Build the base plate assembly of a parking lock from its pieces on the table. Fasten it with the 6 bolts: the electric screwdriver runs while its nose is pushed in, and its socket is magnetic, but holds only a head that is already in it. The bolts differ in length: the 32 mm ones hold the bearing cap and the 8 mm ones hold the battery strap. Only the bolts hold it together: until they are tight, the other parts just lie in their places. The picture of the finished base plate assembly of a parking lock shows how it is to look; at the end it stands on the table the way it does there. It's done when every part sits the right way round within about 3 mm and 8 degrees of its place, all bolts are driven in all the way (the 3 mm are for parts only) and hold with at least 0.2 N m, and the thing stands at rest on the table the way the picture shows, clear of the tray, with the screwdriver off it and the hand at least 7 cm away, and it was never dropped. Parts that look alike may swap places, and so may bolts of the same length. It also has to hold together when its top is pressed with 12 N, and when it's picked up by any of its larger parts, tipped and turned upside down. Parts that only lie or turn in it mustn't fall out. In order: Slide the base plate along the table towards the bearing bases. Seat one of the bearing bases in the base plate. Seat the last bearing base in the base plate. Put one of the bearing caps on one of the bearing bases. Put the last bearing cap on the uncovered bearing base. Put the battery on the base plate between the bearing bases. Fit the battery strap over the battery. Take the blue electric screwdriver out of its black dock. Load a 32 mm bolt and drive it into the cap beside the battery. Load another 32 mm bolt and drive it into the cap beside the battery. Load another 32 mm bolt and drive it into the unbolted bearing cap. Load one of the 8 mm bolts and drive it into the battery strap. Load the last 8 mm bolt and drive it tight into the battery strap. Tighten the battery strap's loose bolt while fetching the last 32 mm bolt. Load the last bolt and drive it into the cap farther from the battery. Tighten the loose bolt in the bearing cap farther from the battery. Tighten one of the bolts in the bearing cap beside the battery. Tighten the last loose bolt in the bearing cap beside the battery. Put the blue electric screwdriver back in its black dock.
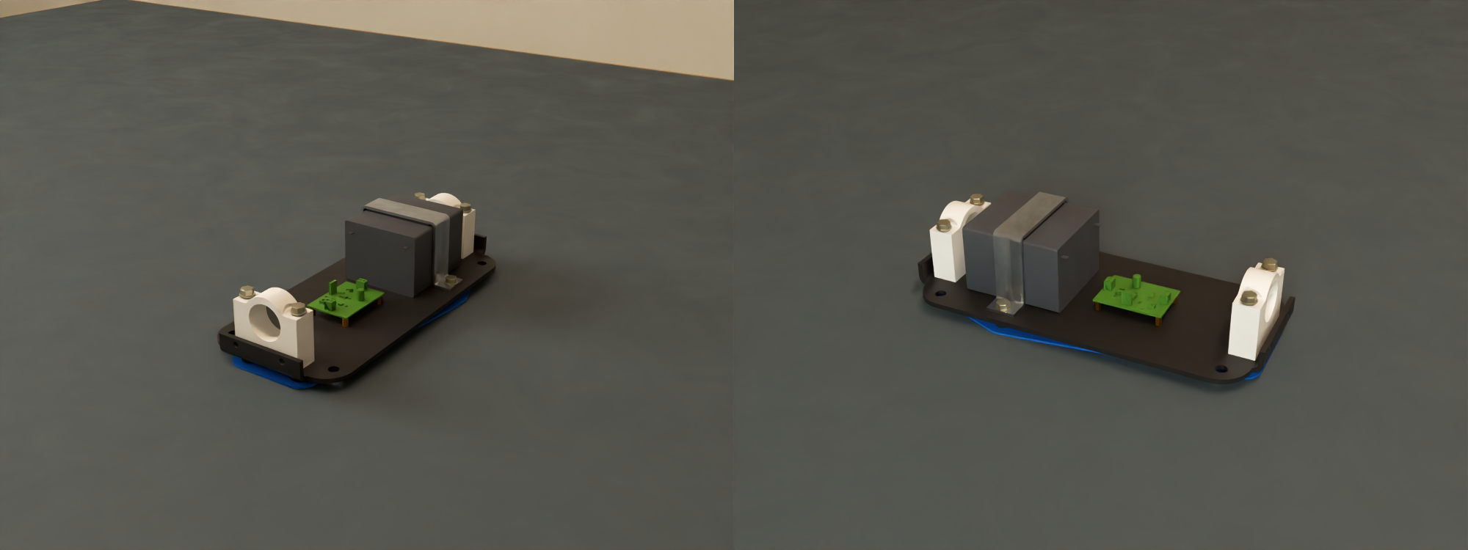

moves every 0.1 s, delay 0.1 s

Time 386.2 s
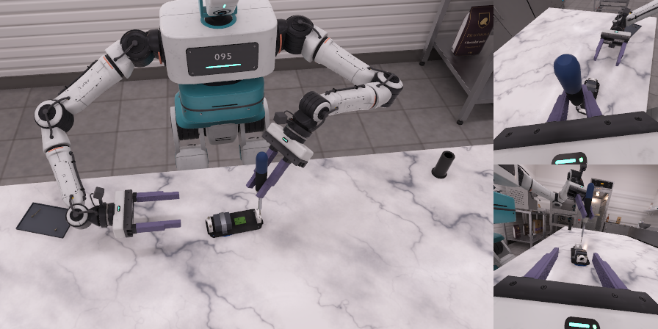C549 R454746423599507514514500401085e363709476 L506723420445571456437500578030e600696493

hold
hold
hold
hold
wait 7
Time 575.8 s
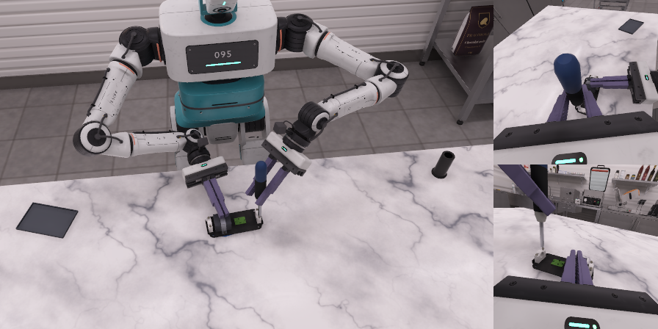C549 R485752421540521411409500459004e397706451 L505730419444570456437499578030e603688494

hold
hold
hold
hold
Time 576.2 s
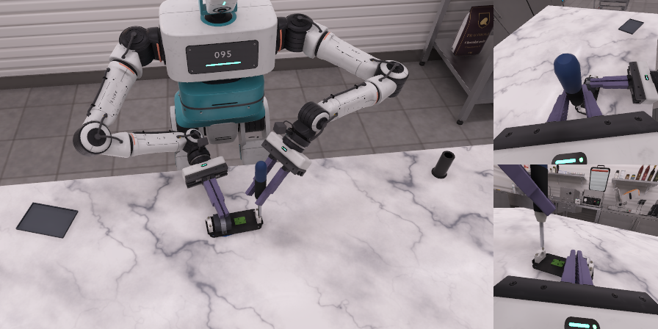C549 R485752421540521411409500459004e397706451 L505730419444570456437499578030e603688494

hold
hold
hold
hold
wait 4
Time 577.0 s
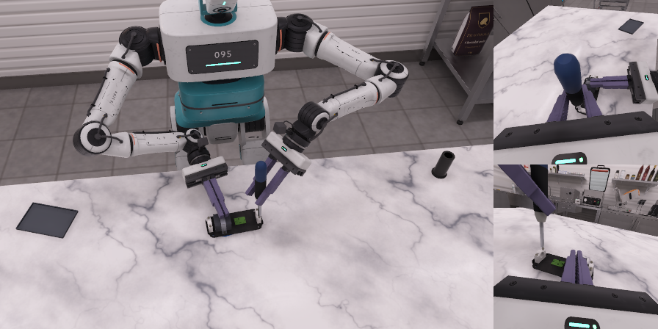C549 R485752421540521411409500459004e397706451 L505730419444570456437499578030e603688494

hold
hold
hold
hold
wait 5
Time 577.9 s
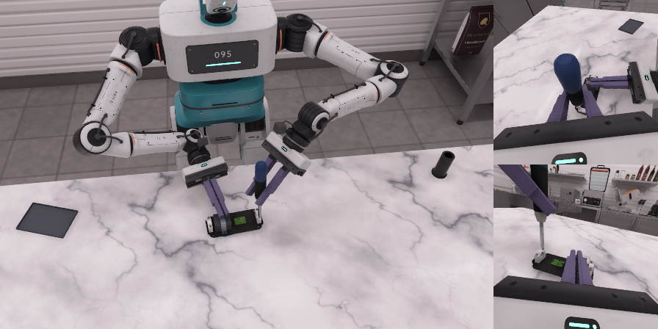C549 R485752421540521411409500459004e397706451 L505730419444570456437499578030e603688494

hold
hold
hold
hold
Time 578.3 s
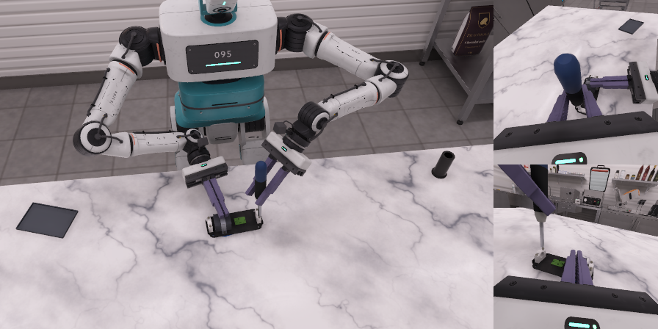C549 R485752421540521411409500459004e397706451 L505730419444570456437499578030e603688494

hold
hold
hold
hold
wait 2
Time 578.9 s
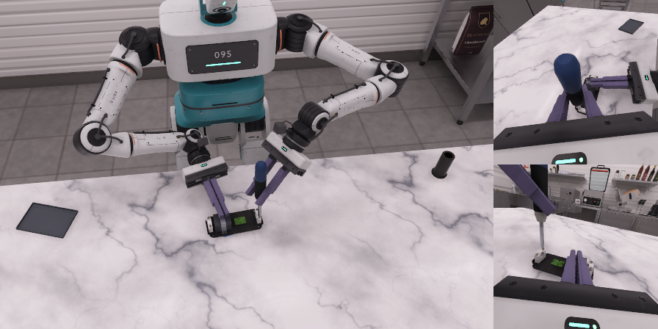C549 R485752421540521411409500459004e397706451 L505730419444570456437499578030e603688494

hold
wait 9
L500500500
L500501500
hold
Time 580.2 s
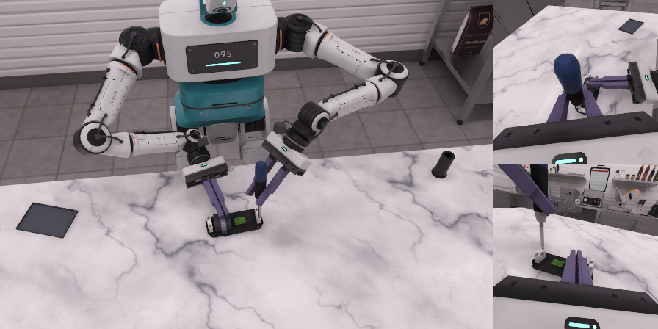C549 R485752421540521411409500459004e397706451 L505730419444570456437499578030e603688494

L500501499499500501500
hold
hold
hold
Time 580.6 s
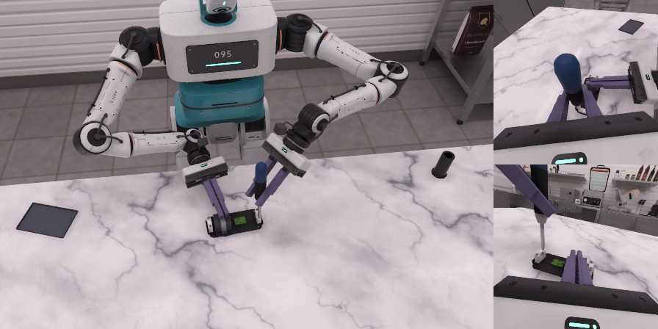C549 R485752421540521411409500459004e397706451 L505731419443569455437500578030e603689495

L500499500
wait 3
L500501500
L500503500
L500504500
L500506500
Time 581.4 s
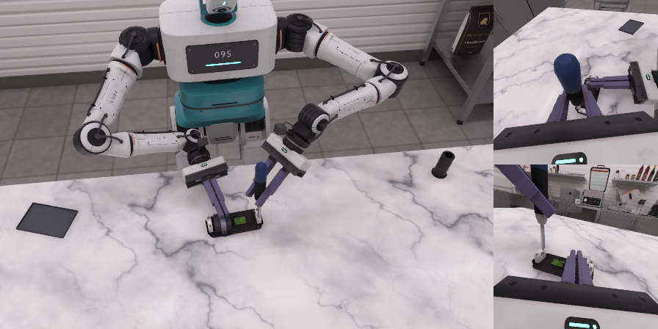C549 R485752421540521411409500459004e397706451 L505731419443569455437500578030e603689495

L500507500
L500507500
hold
L502506499
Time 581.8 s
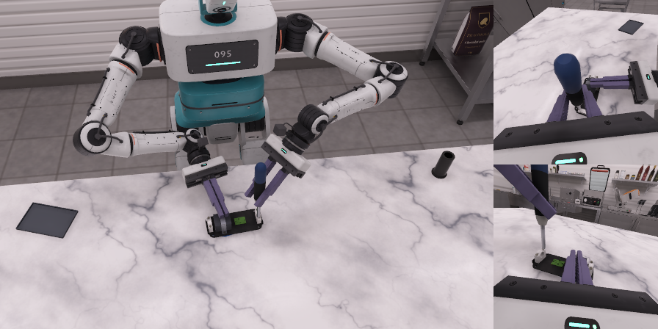C549 R485752421540521411409500459004e397706451 L505732419443569455438499578030e603690495

L502506498
L501507499
hold
hold
